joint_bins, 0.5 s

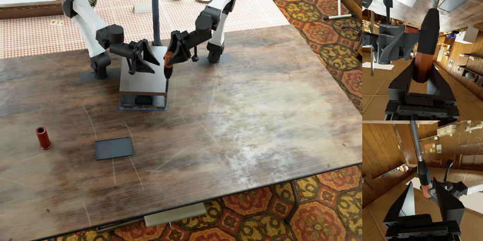R joints 25 -44 149 -15 62 0, 311 -96 1004, 60 80 0, -80 60 0, 50. L joints 38 3 84 30 48 -19, 346 -53 1067, 11 -93 -34, 99 12 0, 34. Camera 1401 -410 2071, -58 25 -78, 29 95 9

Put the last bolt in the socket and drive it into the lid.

128 128 128 128 128 128 170 128 128 128 128 128 128 79
